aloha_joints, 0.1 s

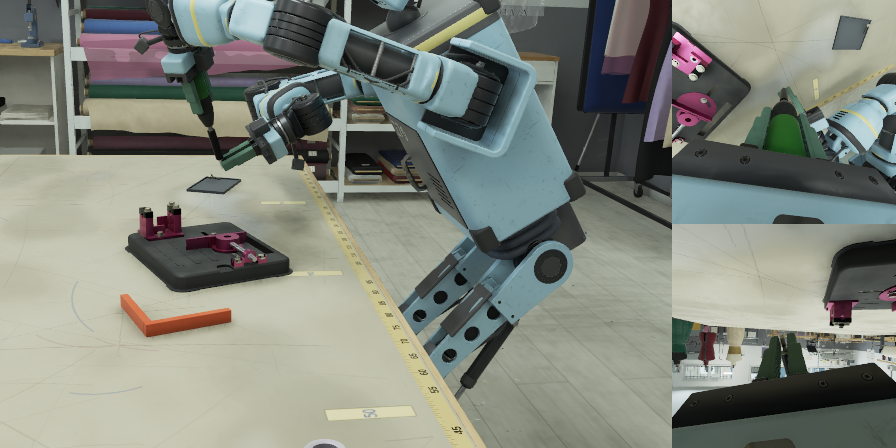R joints 103 24 -91 133 10 -102 -105, 489 -42 134, 87 9 -48, -23 94 -25, 11. L joints 140 14 -97 67 -48 89 22, 539 6 267, -27 -32 -91, -48 -77 41, 36. Torso joints 346. Base. Camera 567 1636 488, -18 -94 -28, -98 18 4
[2.446, 0.236, -1.695, 1.173, -0.845, 1.553, 0.377, 0.32, 1.796, 0.425, -1.594, 2.318, 0.170, -1.788, -1.832, 0.10, 0.346, 0.000, 0.000, 0.000]

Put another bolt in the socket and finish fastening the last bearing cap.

[2.446, 0.238, -1.694, 1.169, -0.845, 1.557, 0.372, 0.00, 1.796, 0.431, -1.571, 2.366, 0.200, -1.834, -1.822, 0.10, 0.347, 0.000, 0.000, 0.000]
